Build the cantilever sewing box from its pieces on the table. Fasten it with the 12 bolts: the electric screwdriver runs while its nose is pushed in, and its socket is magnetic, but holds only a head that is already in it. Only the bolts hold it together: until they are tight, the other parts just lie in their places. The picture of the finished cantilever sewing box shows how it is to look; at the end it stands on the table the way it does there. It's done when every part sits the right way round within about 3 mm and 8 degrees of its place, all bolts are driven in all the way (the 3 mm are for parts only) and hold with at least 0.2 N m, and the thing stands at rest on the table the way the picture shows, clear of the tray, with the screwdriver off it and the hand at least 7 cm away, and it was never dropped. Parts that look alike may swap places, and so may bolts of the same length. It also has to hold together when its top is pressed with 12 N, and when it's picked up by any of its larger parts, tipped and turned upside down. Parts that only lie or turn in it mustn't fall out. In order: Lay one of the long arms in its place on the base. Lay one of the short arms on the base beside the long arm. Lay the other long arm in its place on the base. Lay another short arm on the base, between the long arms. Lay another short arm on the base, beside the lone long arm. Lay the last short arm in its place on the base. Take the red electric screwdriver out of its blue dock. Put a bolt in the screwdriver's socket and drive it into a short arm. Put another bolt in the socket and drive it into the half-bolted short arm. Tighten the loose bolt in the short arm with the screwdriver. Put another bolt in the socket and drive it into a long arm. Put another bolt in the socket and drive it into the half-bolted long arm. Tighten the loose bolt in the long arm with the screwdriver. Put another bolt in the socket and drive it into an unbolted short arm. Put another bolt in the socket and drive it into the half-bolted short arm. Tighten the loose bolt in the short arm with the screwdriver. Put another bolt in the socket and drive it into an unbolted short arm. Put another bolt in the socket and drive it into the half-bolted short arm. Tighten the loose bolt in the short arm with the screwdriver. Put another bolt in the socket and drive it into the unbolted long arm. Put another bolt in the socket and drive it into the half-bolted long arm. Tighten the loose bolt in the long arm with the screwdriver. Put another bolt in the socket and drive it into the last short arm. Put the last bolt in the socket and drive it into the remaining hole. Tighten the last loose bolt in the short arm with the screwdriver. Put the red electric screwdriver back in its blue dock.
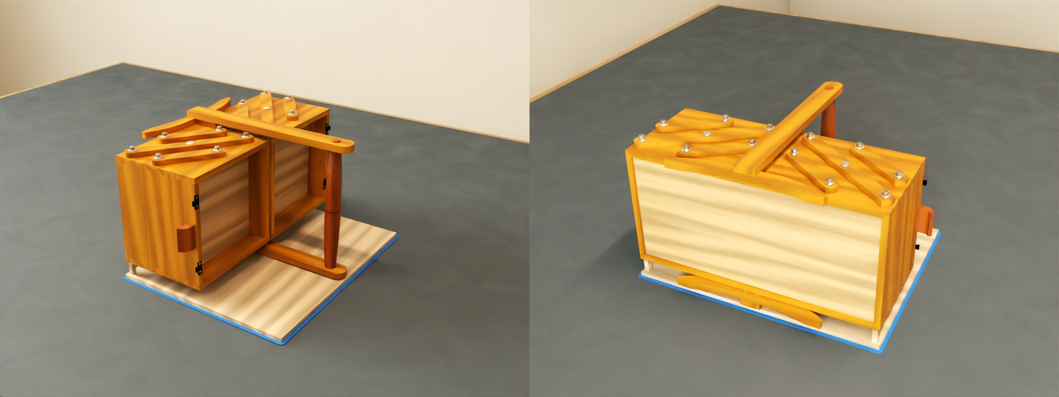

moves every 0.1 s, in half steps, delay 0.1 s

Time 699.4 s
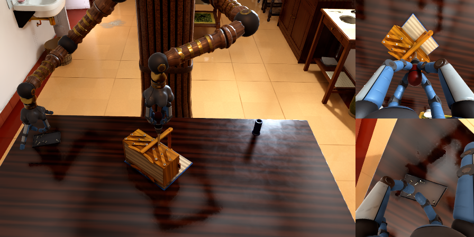C542 R309794552492600501597508478010t500485663i644500659m500515663r354500658e343712652 L480723501497600499563503577028t500523677i522500677m500476678r476500678e573632550

Lt503473483
Lt503473483
Lt503473483
Lt503473483
L503504503t503473483
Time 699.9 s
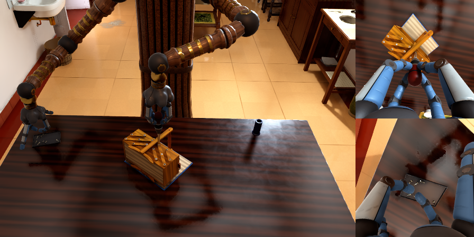C542 R309793552492600501597508478010t500485663i644500659m500515663r354500658e343712652 L480724501497600499563503577028t500523677i522500677m500476678r476500678e573632550

Lt503473483
Lt503473483
Lt503473483
Lt503473483
Lt503473483
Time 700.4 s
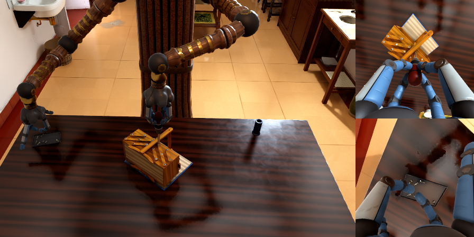C542 R310793552492600501597508478010t500485663i644500659m500515663r354500658e343712652 L480724501497600499563503577028t500523677i522500677m500476678r476500678e573632550

Lt503473483
Lt503473483
Lt503473483
Lt503473483
Lt503473483
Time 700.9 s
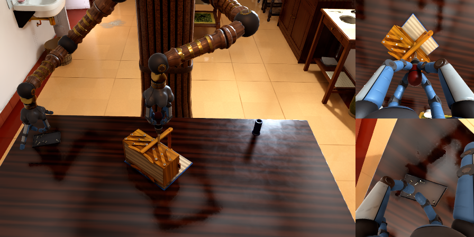C542 R309793552492600501597508478010t500485663i644500659m500515663r354500658e343712652 L480724501497600499563503577028t500523677i522500677m500476678r476500678e573632550

Lt503473483
Lt503473483
Lt503473483
Lt503473483
Lt503473483
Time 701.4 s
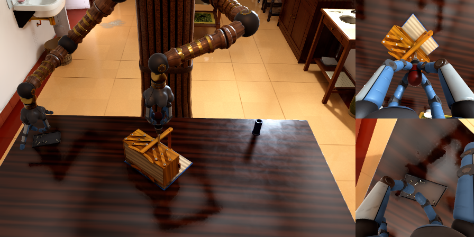C542 R309793552492600501597508478010t500485663i644500659m500515663r354500658e343712652 L480724501497600499563503577028t500523677i522500677m500476678r476500678e573632550

Lt503473483
Lt503473483
Lt503473483
Lt503473483
Lt503473483
Lt503473483
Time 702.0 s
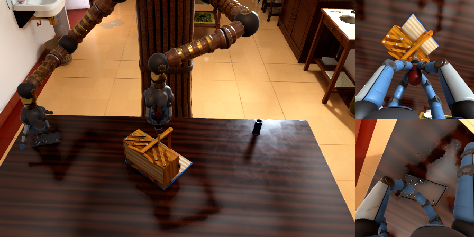C542 R309793552492600501597508478010t500485663i644500659m500515663r354500658e343712652 L480724501497600499563503577028t500523677i522500677m500476678r476500678e573632550

Lt503473483
Lt503473483
Lt503473483
Lt503473483
Lt503473483
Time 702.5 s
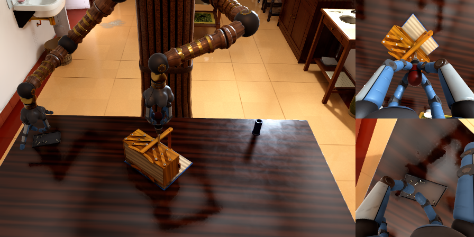C542 R309793552492600501597508478010t500485663i644500659m500515663r354500658e343712652 L480724501497600499563503577028t500523677i522500677m500476678r476500678e573632550

Lt503473483
Lt503473483
Lt503473483
Lt503473483
Lt503473483
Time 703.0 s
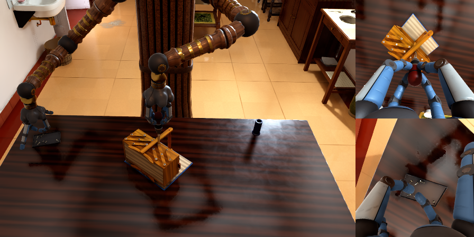C542 R309793552492600501597508478010t500485663i644500659m500515663r354500658e343712652 L480724501497600499563503577028t500523677i522500677m500476678r476500678e573632550

Lt503473483
Lt503473483
L501504501t503473483
Lt503473483
Lt503473483
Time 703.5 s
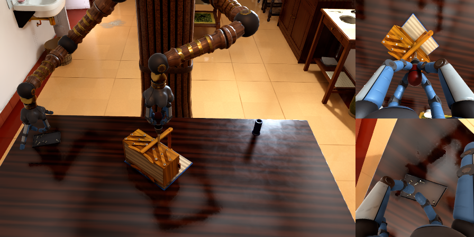C542 R310793552492600501597508478010t500485663i644500659m500515663r354500658e343712652 L480724501497600499563503577028t500523677i522500677m500476678r476500678e573632550

Lt503473483e491500498
Lt503473483
Lt503473483
Lt503473483
L503504503t503473483
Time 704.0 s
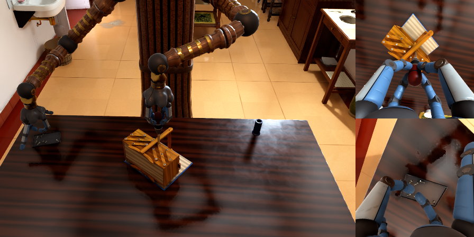C542 R310794552492600501597508478010t500485663i644500659m500515663r354500658e343712652 L480724501497600499563503577028t500523677i522500677m500476678r476500678e573631550

Lt503473483
Lt503473483
Lt503473483
Lt503473483
L504504501t503473483
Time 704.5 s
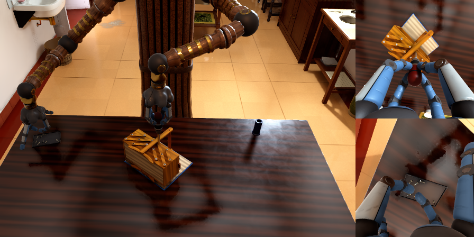C542 R310793552492600501597508478010t500485663i644500659m500515663r354500658e343712652 L480724501497600499563503577028t500523677i522500677m500476678r476500678e573631550

Lt503473483
Lt503473483
L503504503t503473483
Lt503473483
Lt503473483
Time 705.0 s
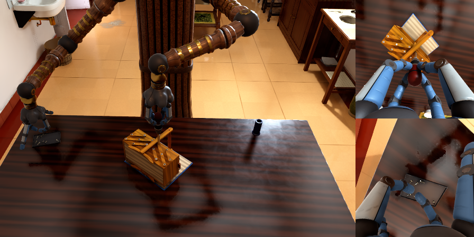C542 R310793552492600501597508478010t500485663i644500659m500515663r354500658e343712652 L480724501497600499563503577028t500523677i522500677m500476678r476500678e573631550

Lt503473483
Lt503473483
L503504503t503473483
Lt503473483
Lt503473483
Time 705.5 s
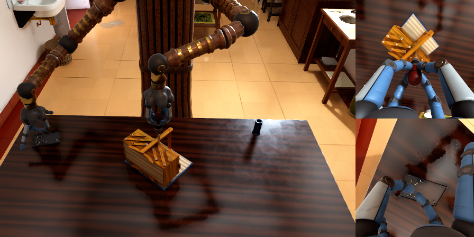C542 R309793552492600501597508478010t500485663i644500659m500515663r354500658e343712652 L480725501497600499563503577028t500523677i522500677m500476678r476500678e573632550

Lt503473483
Lt503473482i463503473m503542469
Lt502473483i465507475m509542470r540493473
L504504501t502473482i467509475r541491472
Lt502473483
